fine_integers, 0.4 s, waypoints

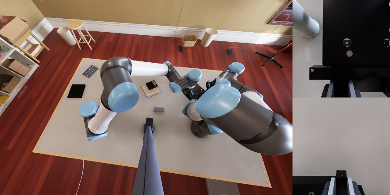R 365 -476 109, 0 0 -100, -75 -66 0, 15. L 342 -282 97, 14 -16 -98, -75 -66 0, 18. Camera -100 7 842, 42 5 -91, 12 -99 0
36534,-47635,10931,-28610,12911,60,1506,34207,-28235,9667,27686,-12520,2976,1778

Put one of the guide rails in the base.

28611,-35019,10892,-28397,13442,-135,0,27120,-15522,9870,27380,-13089,2869,0
